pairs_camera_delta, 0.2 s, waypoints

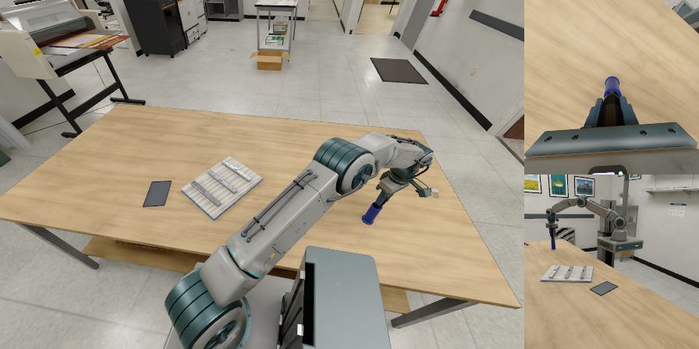R 451 95 788, -1 69 73, -88 34 -32, 29. Base. Head -80 47. Camera 785, 0 -68 -73

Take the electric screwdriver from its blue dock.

position x=+0 y=-19 z=-20 rotation rx=+0.1 ry=+0.1 rz=-0.1 grip=-10 | base forward=+0 left=+0 turn_left=+0.0
